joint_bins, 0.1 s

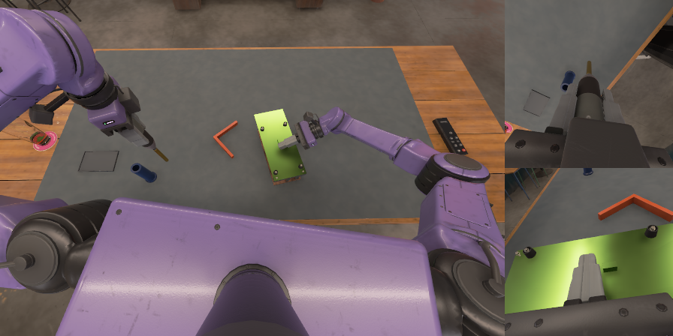R joints 64 37 83 74 125 73 -127, 462 -57 88, -33 81 -48, 92 38 0, 0. L joints 113 94 92 143 -21 -135 42, 298 308 353, 0 1 -100, -86 -50 0, 33. Torso joints 801. Base. Camera 104 9 730, 36 5 -93, 14 -99 0

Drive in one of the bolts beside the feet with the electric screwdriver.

128 128 128 128 128 128 128 0 129 110 127 127 125 137 138 64 128 128 128 128
